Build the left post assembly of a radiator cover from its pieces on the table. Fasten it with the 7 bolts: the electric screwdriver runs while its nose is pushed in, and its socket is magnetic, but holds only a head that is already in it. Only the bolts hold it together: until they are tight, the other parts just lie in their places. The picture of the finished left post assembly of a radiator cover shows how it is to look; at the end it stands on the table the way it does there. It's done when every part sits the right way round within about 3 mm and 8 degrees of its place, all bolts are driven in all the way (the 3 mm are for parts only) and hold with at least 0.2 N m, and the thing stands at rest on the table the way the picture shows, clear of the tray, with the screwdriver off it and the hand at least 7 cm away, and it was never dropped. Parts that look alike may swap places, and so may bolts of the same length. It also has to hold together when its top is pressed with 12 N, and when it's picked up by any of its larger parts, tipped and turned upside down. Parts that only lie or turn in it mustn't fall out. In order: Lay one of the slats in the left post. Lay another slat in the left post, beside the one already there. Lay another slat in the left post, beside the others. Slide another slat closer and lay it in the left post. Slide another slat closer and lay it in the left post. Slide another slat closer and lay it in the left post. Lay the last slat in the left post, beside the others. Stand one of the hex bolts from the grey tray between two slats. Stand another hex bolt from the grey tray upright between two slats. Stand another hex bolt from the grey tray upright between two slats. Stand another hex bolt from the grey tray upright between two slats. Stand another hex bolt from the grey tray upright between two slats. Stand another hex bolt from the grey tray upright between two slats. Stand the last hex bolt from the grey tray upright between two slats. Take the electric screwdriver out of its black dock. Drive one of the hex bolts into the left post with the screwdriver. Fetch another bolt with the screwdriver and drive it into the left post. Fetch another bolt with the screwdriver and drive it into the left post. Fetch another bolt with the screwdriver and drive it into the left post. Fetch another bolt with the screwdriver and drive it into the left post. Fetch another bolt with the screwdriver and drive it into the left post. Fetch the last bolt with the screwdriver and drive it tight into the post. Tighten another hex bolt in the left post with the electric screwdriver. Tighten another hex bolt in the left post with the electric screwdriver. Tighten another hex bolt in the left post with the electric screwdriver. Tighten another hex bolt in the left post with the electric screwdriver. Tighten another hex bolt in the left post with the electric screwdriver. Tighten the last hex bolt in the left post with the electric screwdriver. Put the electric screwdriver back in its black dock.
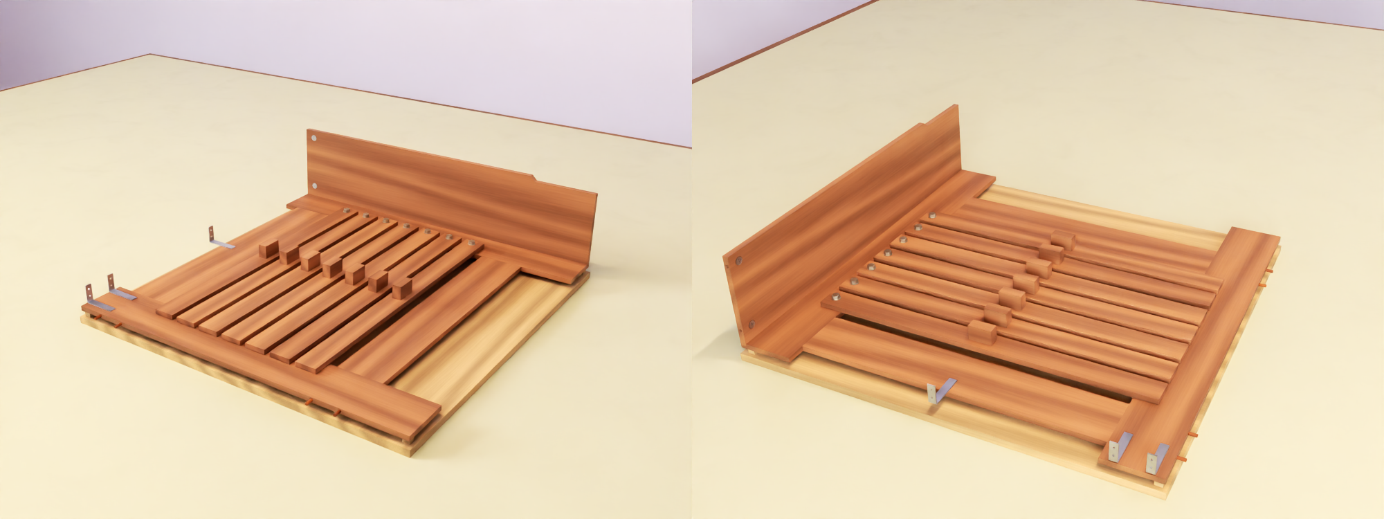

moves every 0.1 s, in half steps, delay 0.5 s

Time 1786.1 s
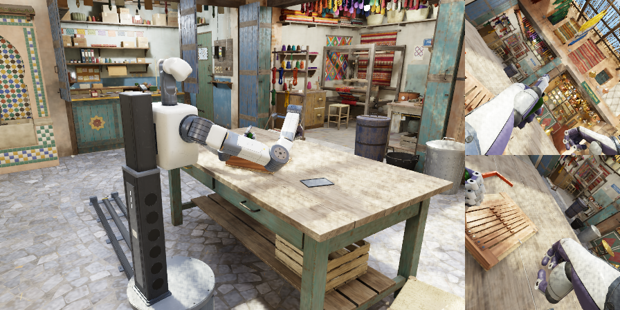C516 R580607672500600500526500597002t517535606i518559608m506543574r490540566l479539560e546599584 L537601696595477477481518403000t567406579i521455587m505463579r489466575l472457577e431597734

L498508500
hold
hold
L500508502
hold
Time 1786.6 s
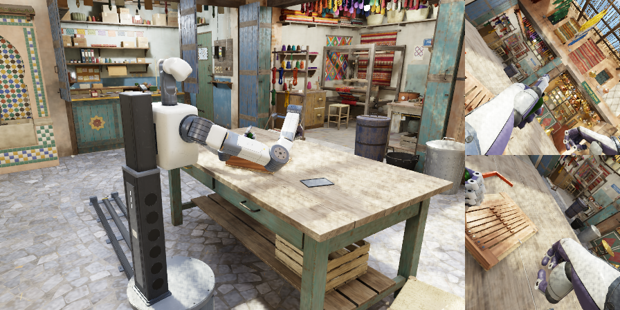C516 R580607672500600500526500597002t517535606i518559608m506543574r490540566l479539560e546599584 L537601696595477477481518403000t567406579i521455587m505463579r489466575l472457577e431597734

hold
hold
hold
hold
hold
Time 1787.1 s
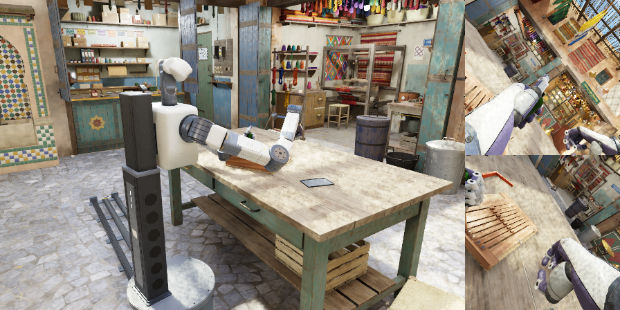C516 R580607672500600500526500597002t517535606i518559608m506543574r490540566l479539560e546599584 L537601696595477477481518403000t567406579i521455587m505463579r489466575l472457577e431597734

hold
L500508500
hold
hold
hold
